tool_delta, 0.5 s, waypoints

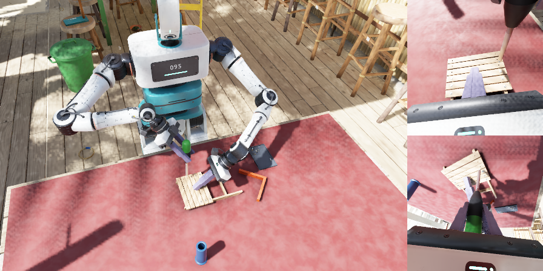R -46 997 845, 61 77 -18, 28 1 96, 35. L -16 1147 790, -68 69 -23, -32 1 95, 0. Base. Camera 1186, 1 72 69, 100 -1 0

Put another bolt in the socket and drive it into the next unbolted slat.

R503500503500500500465 L491503505499498500501 B500500500
